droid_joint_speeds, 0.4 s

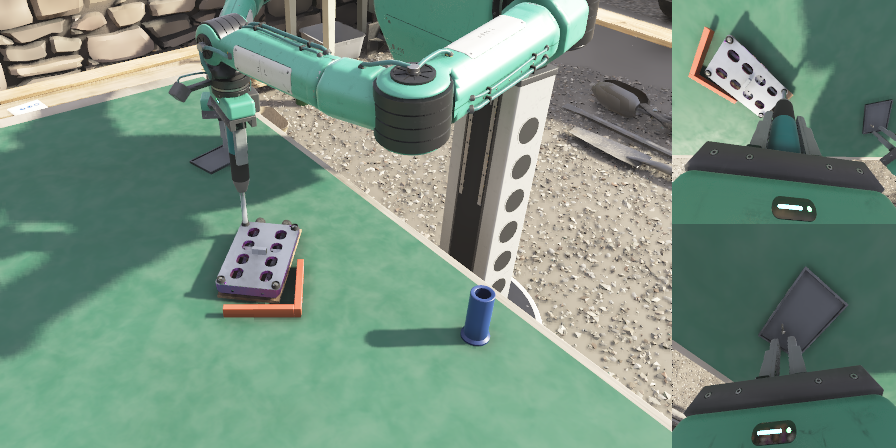R joints 34 67 -58 122 -118 83 -9, 420 -339 792, 0 0 -100, 87 -50 0, 12. L joints 85 15 -89 95 85 -90 -110, 549 -29 953, -1 0 -100, -16 -99 0, 34. Torso joints 636. Base. Camera 975 887 1527, -46 -66 -59, -82 57 0

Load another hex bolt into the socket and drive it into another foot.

[0.00, 0.00, 0.00, 0.00, 0.00, 0.00, 0.00, 0.89, 0.00, 0.00, 0.00, 0.00, 0.00, 0.00, 0.00, 0.78, 0.000, 0.000, 0.000, 0.000]
